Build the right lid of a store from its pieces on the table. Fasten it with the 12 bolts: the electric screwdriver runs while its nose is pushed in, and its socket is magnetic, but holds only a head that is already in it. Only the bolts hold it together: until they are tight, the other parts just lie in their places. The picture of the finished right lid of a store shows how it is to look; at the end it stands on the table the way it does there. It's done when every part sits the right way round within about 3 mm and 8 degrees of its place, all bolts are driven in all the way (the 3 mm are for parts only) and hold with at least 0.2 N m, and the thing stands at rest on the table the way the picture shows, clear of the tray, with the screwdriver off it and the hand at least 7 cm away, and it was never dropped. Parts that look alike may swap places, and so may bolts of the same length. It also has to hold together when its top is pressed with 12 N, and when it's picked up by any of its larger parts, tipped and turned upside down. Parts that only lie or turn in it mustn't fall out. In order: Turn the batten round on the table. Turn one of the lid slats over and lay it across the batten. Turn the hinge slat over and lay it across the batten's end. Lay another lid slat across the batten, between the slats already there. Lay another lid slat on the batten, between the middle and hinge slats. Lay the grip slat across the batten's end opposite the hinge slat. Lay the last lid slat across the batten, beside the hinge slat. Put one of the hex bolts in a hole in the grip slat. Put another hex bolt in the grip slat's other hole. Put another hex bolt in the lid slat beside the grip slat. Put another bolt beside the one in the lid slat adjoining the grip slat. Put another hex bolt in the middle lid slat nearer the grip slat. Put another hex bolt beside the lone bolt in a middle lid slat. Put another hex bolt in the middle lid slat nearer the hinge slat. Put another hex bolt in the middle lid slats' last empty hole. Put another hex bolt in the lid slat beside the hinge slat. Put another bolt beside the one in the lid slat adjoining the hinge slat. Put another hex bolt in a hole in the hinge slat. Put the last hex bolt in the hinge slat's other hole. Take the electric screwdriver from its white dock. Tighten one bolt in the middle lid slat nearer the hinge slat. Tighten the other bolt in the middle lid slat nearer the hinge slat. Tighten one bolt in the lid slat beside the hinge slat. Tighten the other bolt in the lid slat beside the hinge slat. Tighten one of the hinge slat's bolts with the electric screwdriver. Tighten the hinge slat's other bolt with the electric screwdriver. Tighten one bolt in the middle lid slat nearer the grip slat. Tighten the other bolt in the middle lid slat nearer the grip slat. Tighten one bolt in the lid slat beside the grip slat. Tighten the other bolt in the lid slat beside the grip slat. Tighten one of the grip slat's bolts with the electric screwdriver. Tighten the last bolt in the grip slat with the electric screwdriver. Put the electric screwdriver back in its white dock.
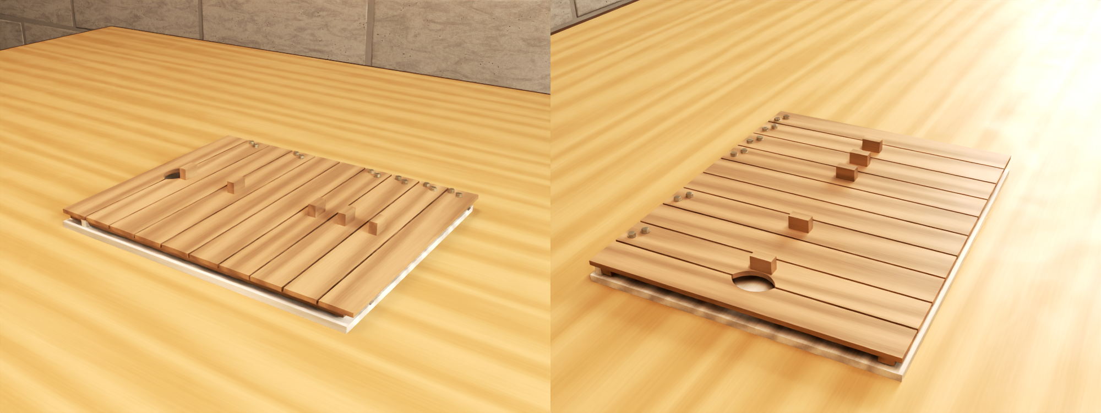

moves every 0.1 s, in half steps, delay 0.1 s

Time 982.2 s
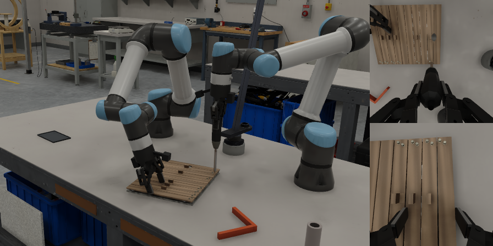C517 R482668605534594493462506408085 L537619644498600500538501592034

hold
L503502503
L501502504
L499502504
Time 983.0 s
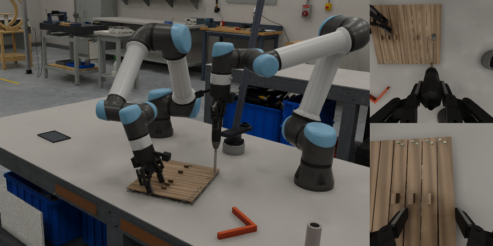C517 R482668605534594493462506408085 L537619644499600500538501592034

L500506500
L500508500
L500508500
L500508500
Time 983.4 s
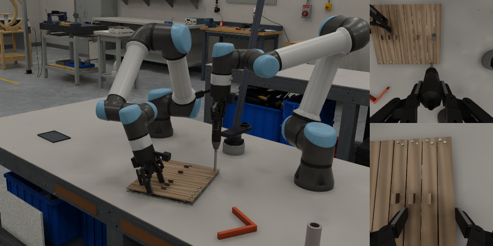C517 R482668605534594493462506408085 L537620644498600499538501592034

L500510500
hold
L500508500
hold
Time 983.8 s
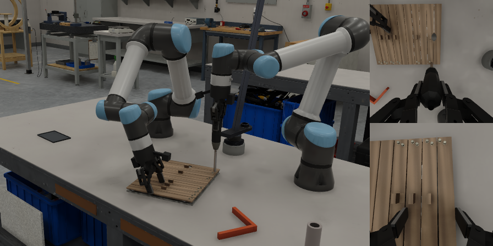C517 R482668605534594493462506408085 L537621644498600500538501592034

hold
L500506500
hold
L500508500
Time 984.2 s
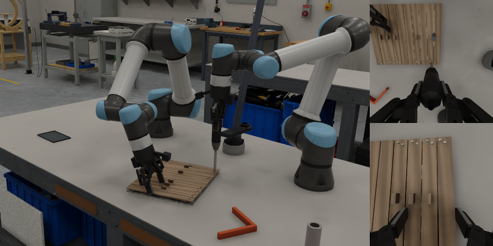C517 R482668605534594493462506408085 L537621644498600500538501592034

hold
hold
hold
L502508501
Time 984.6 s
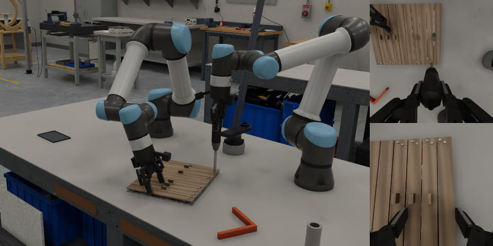C517 R482668605534594493462506408085 L537621644498600500538501592034

hold
hold
hold
L500508500
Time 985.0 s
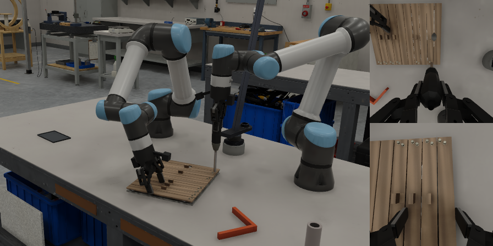C517 R482668605534594493462506408085 L537621644498600500538501592034

hold
hold
hold
L500508500
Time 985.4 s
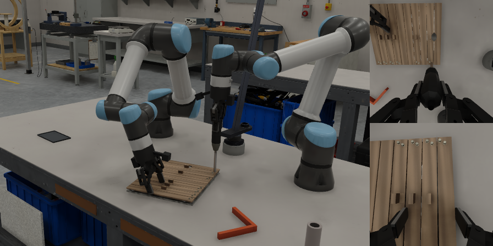C517 R482668605534594493462506408085 L537621644498600500538501592034

hold
hold
L502510501
hold
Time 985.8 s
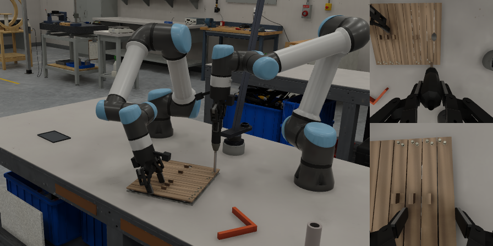C517 R482668605534594493462506408085 L537621644498600500538501592034

hold
L500510500
hold
hold
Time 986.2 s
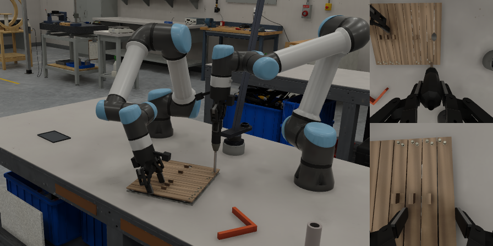C517 R482668605534594493462506408085 L537622644498600500538501592034

L502510501
hold
L502512501
hold
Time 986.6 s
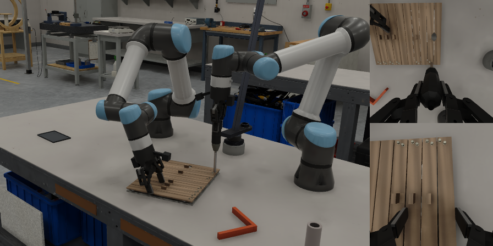C517 R482668605534594493462506408085 L537622644498600500538501592034

hold
hold
hold
hold
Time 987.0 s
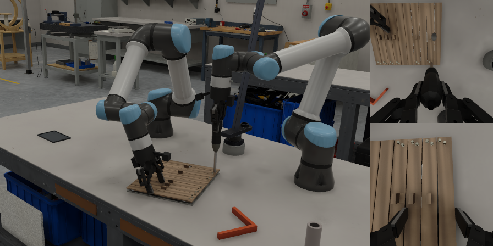C517 R482668605534594493462506408085 L537622644498600500538501592034

hold
L500512500
hold
hold
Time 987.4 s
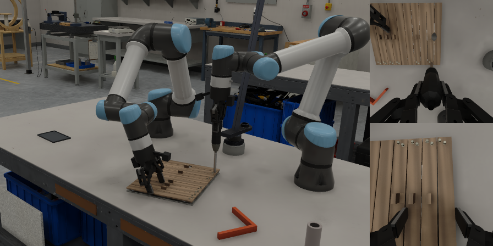C517 R482668605534594493462506408085 L537622644498600500538501592034

hold
hold
hold
hold
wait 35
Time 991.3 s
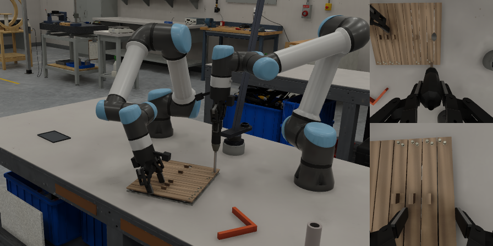C517 R482668605534594493462506408085 L537622644498600500538501592034

hold
hold
hold
hold
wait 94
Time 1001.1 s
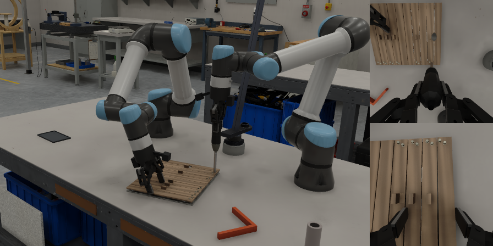C517 R482668605534594493462506408085 L537622644498600500538501592034

hold
hold
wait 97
L502508501
L502502501
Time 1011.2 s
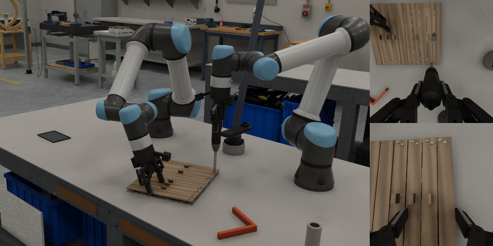C517 R482668605534594493462506408085 L537622644498600500538501592034

L502492501
L502482501
L500470500
L501454498
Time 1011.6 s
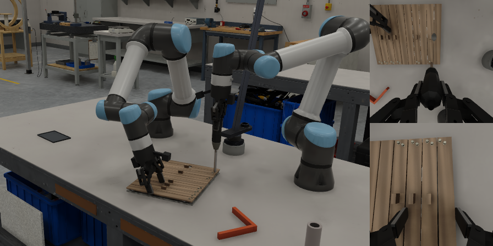C517 R482668605534594493462506408085 L537618644498600500538501592034

L503440490500498500500
L507434479500494500500
L515438458500490500500
R500498500 L524448438500484500500
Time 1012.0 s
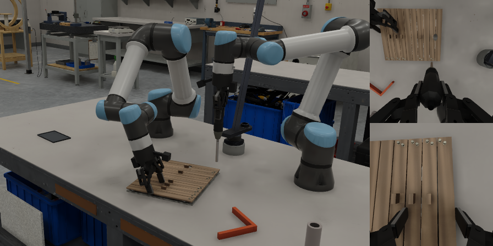C517 R482668605534594493462506408085 L539607641498600500536501593034

R500496500 L533460422500480500500
R501490498 L537468413499478498500
R501478498 L536472410499476498500
R501460498 L536472408498476499500
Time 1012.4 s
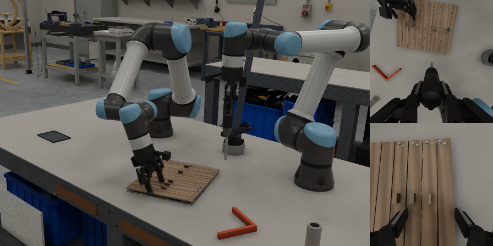C517 R482667605534594493462506408085 L546599624498600500522501598034

R500438500 L539474407498476499500
R500426500500500500465 L541476407498474499500
R500422500 L539478407498474499500
R499430502 L539478407498476499500
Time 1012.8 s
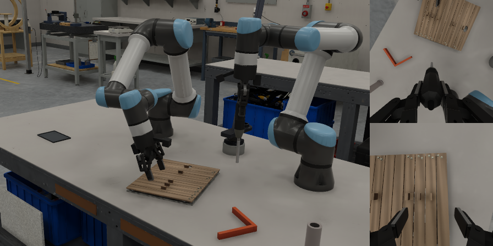C517 R482651605534594492462506408059 L555594601498600499501501600034

R499446502 L540480403498476499500
R500470500 L539482405499476498500
R500488500 L539482407499474498500
R500496500 L539482407498474499500
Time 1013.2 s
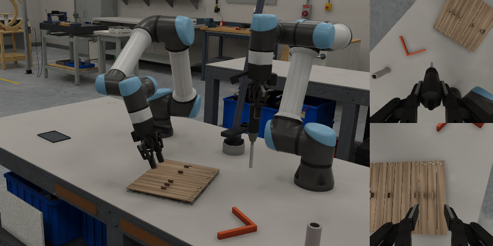C517 R482643605534594492462506408050 L564590581499600499482501598034

L539484405498476499500
L539486405498476499500
L537486406498476499500
L536488408498476499500
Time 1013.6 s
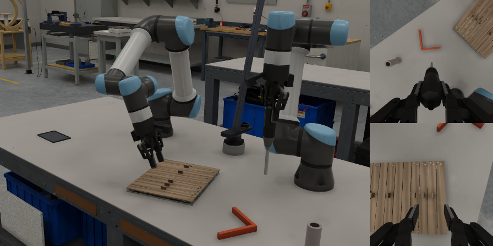C517 R482643605534594492462506408050 L571587563499600498467502594034

L536492408499476498500
L539492407500474500500
L539492407500476500500
L539492405498476499500
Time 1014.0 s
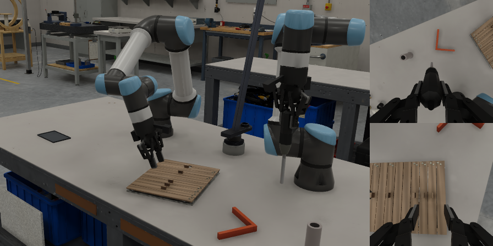C517 R482643605534594492462506408050 L580585543499600498450501586034

L541494407498476499500
L540496409498476499500
L538500411498476499500
L536504416498478499500
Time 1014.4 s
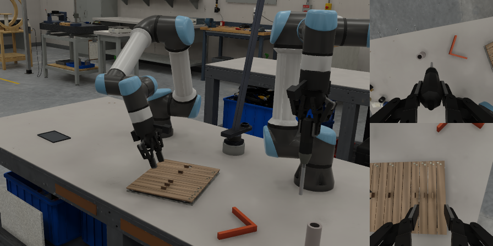C517 R482643605534594492462506408050 L589584520500600497433502574034

L530512431498482499500
L521524450498486499500
L508534475
L503534490
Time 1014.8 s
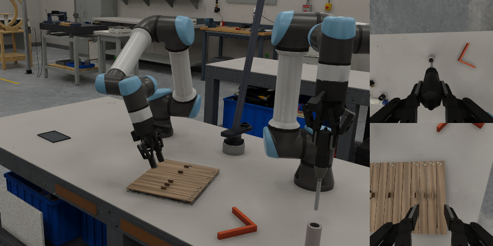C517 R482643605534594492462506408050 L594588509500600497426502567034

L501526498
L500516500
hold
hold
